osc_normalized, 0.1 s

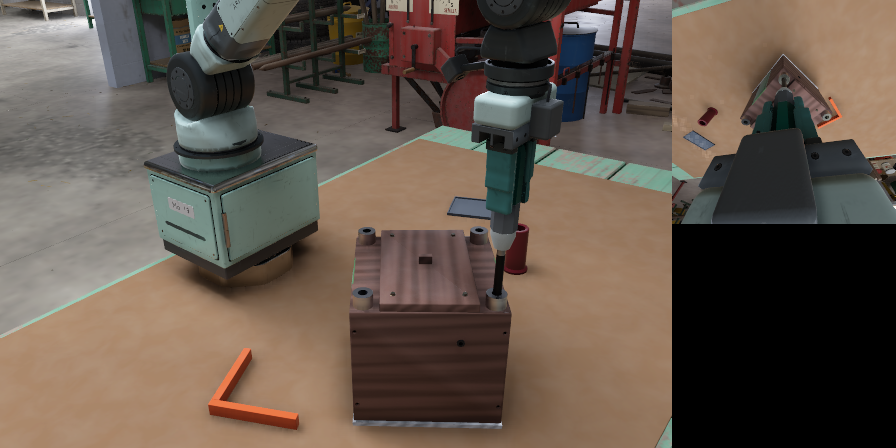R 600 -86 338, 0 0 -100, -1 -100 0, 29. Camera 890 -694 634, -61 66 -45, 75 66 -4

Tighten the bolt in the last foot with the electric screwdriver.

[0.000, 0.000, -0.003, 0.000, 0.000, 0.000, 1.00]
